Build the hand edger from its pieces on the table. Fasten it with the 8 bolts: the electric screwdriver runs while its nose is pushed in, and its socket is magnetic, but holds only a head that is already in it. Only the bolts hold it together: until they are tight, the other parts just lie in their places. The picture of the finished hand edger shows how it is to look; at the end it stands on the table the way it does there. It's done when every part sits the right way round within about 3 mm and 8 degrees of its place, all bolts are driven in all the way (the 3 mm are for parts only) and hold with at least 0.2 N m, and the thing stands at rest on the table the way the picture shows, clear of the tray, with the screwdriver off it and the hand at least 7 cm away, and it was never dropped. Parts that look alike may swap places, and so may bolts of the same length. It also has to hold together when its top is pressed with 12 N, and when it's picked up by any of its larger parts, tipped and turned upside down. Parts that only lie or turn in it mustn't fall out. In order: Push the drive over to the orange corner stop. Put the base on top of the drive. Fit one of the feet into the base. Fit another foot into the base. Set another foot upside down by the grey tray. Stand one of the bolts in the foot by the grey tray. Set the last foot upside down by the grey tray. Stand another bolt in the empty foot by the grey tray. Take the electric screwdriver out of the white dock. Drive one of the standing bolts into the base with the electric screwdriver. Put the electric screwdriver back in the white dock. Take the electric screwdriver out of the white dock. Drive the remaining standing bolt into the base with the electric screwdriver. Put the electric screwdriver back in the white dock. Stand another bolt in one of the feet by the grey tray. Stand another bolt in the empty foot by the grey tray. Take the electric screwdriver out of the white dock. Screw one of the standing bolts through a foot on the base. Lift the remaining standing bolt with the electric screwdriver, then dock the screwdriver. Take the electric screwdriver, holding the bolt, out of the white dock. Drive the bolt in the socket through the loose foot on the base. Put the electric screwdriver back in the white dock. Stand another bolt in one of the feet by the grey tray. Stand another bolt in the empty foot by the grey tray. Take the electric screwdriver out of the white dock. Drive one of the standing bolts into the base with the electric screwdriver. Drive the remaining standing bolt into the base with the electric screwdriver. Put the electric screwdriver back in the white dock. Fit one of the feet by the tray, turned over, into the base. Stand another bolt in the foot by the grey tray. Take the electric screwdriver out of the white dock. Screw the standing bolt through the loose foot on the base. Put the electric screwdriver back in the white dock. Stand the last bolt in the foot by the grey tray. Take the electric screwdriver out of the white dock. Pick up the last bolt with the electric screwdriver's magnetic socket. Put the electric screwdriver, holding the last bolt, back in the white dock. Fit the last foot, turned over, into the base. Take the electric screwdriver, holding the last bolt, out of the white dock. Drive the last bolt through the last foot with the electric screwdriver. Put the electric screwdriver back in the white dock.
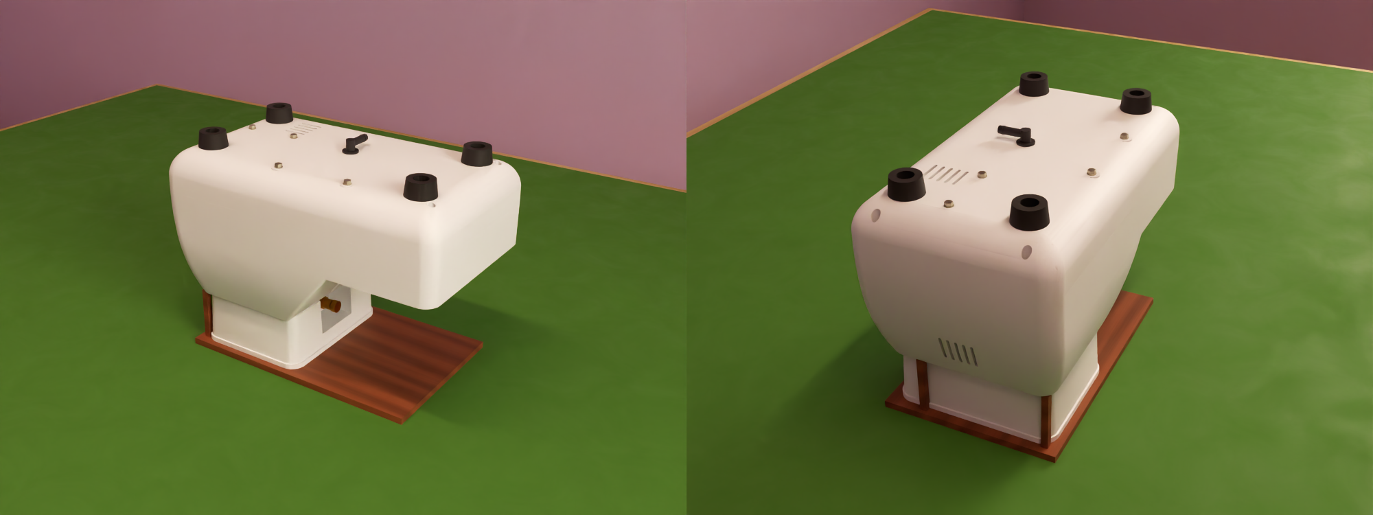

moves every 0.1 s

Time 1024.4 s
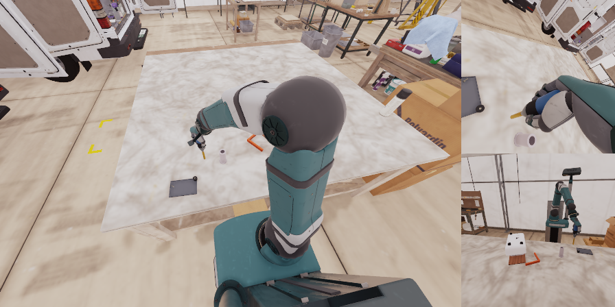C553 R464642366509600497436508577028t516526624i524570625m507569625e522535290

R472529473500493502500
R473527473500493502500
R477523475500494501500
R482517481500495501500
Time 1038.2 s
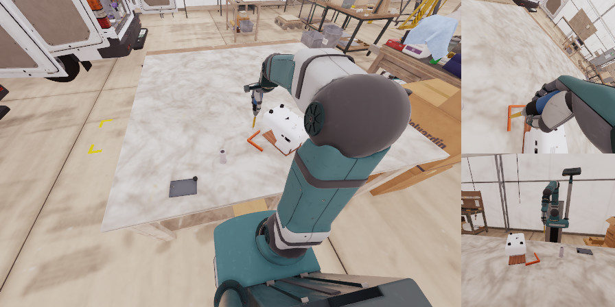C553 R533609398505600492492508599028t515526624i524569625m506569625e537533287

R549482517500509499500
R551485515500510499500
R552489513500510500500
R552495510500510500500
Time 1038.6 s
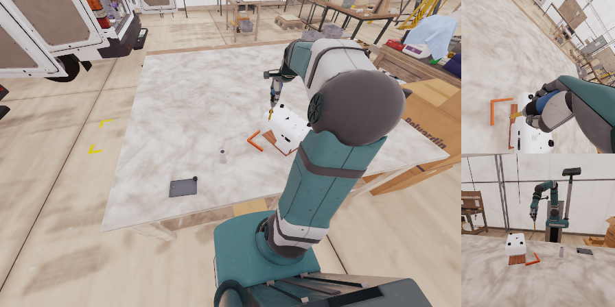C553 R553603404504600491507508599028t515526624i524569625m506569625e541534293

R553500507501509499500
R553504506501509499500
R554505505500509499500
R554507506500509499500m500486495
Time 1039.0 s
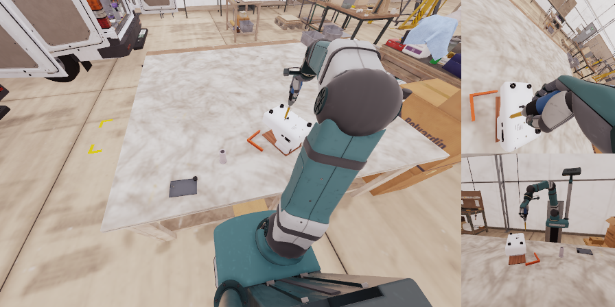C553 R575604407503600491521508597028t515526624i524569625m506569625e546537299

R554509506500509499500
R554509507500509499500
R553509507500508499500
R551507506501507499500
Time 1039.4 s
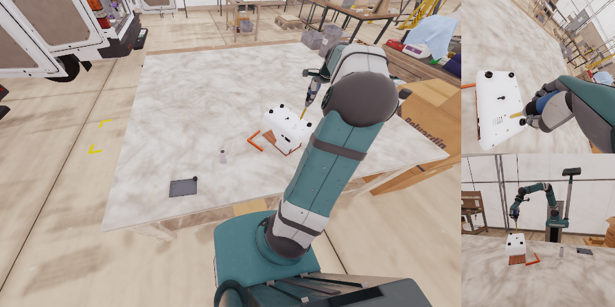C553 R597608410502599490533509594028t515526624i524569625m506569625e554542307

R546506505501507499500
R536504504500505500500
R525503504500503500500
R514502502
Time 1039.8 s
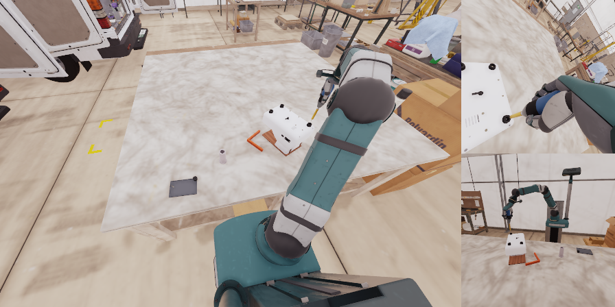C553 R612611412502599490540509591028t515526624i524569625m506569625e561547312

hold
hold
hold
hold
hold
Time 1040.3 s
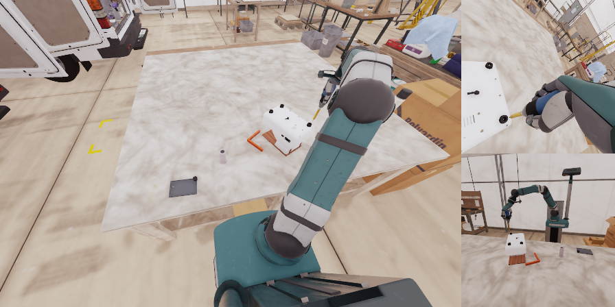C553 R614611412502599490541508591028t515526624i524569625m506569625e562547313

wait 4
Rt501529490
hold
hold
hold
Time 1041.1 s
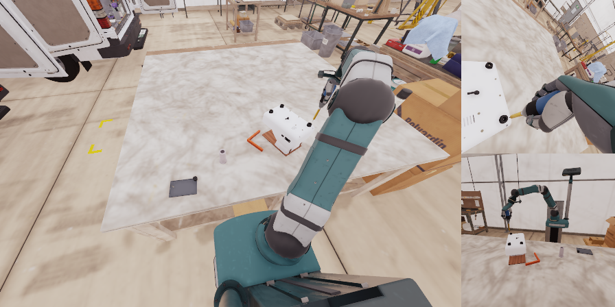C553 R614611412502599490541508591028t515526624i524569625m506569625e562547313

hold
hold
Rt503529489m500486494
hold
R497502499
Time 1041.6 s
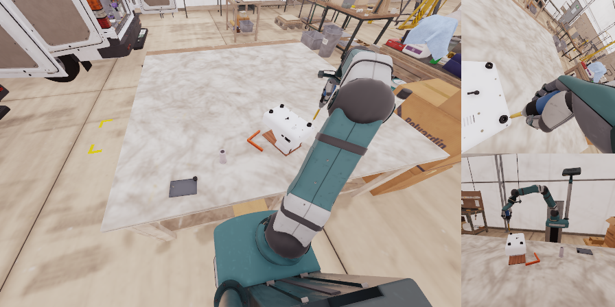C553 R614611412502599490541508591028t515526624i524569625m506569625e562547313

R494506497
R494507497
R495506498
R497505499
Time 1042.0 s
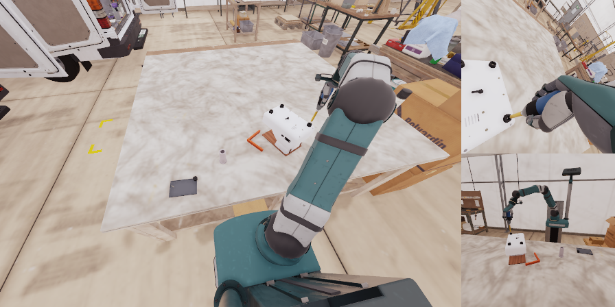C553 R612614412502600490540508591028t515526624i524569625m506569625e561546312

R499505499
hold
hold
hold
hold
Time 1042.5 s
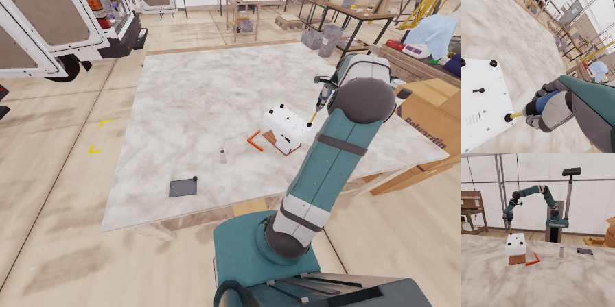C553 R612616411502600490540508591028t515526624i524569625m506569625e561546312

hold
hold
hold
hold
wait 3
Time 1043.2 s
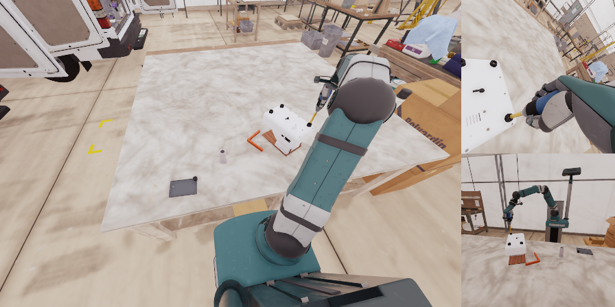C553 R612616411502600490540508591028t515526624i524569625m506569625e561546312

hold
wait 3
R500499499
hold
R500499499
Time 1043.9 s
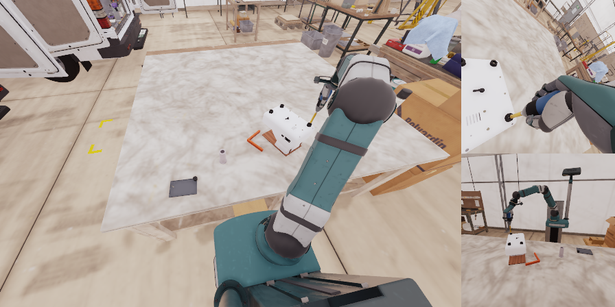C553 R612616411502600490540508591028t515526624i524569625m506569625e561546312

hold
R500498499
hold
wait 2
Rt503529489
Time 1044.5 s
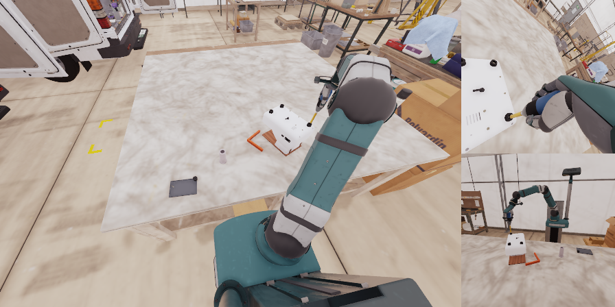C553 R612616411502600490540508591028t515526624i524569625m506569625e561546311

hold
hold
hold
hold
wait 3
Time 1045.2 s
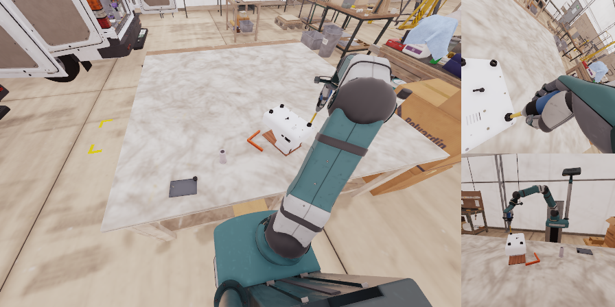C553 R612616411502600490540508591028t515526624i524569625m506569625e561546311

hold
hold
hold
R499499501
hold
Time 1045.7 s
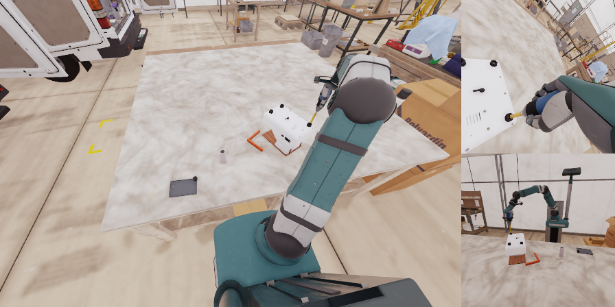C553 R612616411502600490540508591028t515526624i524569625m506569625e561546312

hold
hold
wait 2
Ri497486497
hold
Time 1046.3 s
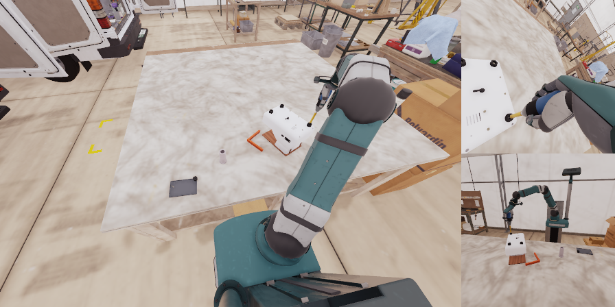C553 R612616411502600490540508591028t515526624i524569625m506569625e561546312

hold
hold
hold
hold
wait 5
